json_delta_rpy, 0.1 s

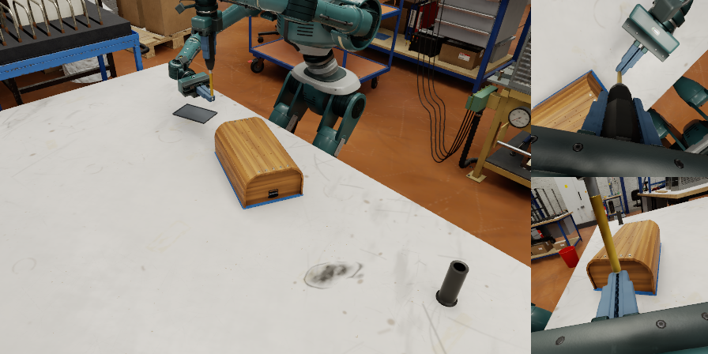R 449 -63 908, 1 99 -16, 100 -1 0, 2. L 449 -52 1069, 0 0 -100, -92 -40 0, 31. Base. Camera 1225 1058 1586, -54 -59 -60, -74 67 1

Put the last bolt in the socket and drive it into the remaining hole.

{"right": {"position": {"x": -0.2, "y": 0.4, "z": 0.6}, "grip": 0.03}, "left": {"grip": 0.00}}
